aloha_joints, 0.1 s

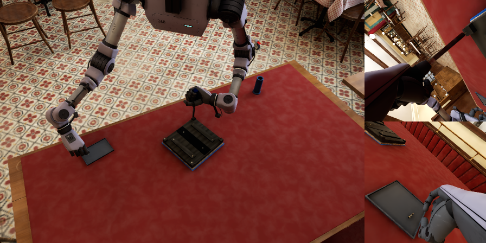R joints 30 17 52 51 -73 -79, 554 -334 41, 1 -1 -100, 49 87 0, 5, tips 15 32 108, 22 61 109, 5 44 74, -11 40 66, -27 38 59. L joints -31 14 100 -82 87 -26, 221 76 191, 58 -82 -3, 81 57 12, 0, tips 34 -64 103, 21 -39 66, 5 -38 66, -11 -33 62, -26 -31 59. Torso joints 546. Base. Camera 1147 357 1205, -61 -19 -77, -29 96 0
[-0.543, 0.242, 1.744, -1.437, 1.523, -0.451, 0.00, 0.034, -0.064, 0.103, 0.021, -0.039, 0.066, 0.005, -0.038, 0.066, -0.011, -0.033, 0.062, -0.026, -0.031, 0.059, 0.521, 0.289, 0.912, 0.885, -1.273, -1.372, 0.05, 0.015, 0.032, 0.108, 0.022, 0.061, 0.109, 0.005, 0.044, 0.074, -0.011, 0.040, 0.066, -0.027, 0.038, 0.059, 0.546, 0.000, 0.000, 0.000]

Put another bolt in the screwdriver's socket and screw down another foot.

[-0.541, 0.239, 1.733, -1.442, 1.525, -0.457, 0.00, 0.035, -0.065, 0.102, 0.019, -0.046, 0.059, 0.008, -0.046, 0.056, -0.009, -0.042, 0.055, -0.025, -0.041, 0.048, 0.521, 0.289, 0.913, 0.886, -1.274, -1.372, 0.05, 0.015, 0.032, 0.108, 0.022, 0.061, 0.109, 0.005, 0.044, 0.074, -0.011, 0.040, 0.065, -0.027, 0.038, 0.059, 0.546, 0.000, 0.000, 0.000]
